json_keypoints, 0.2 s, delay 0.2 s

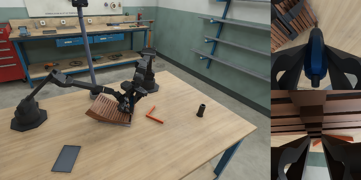R 348 147 51, 45 54 -71, -77 64 0, 17. L 423 101 198, 3 -26 -96, 96 28 -4, 27. Camera 1048 -253 751, -72 43 -54, 49 87 4
{"right": {"points": [294.2, 82.8, 136.4, 362.6, 135.7, 51.2, 334.3, 159.2, 51.1]}, "left": {"points": [419.4, 132.8, 314.0, 446.0, 107.9, 197.2, 400.6, 94.6, 199.3]}}

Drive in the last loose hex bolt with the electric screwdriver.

{"right": {"points": [294.0, 82.8, 136.3, 358.7, 139.0, 51.2, 338.0, 156.2, 51.1]}, "left": {"points": [419.2, 133.0, 314.0, 441.1, 106.7, 197.4, 405.3, 96.2, 199.1]}}
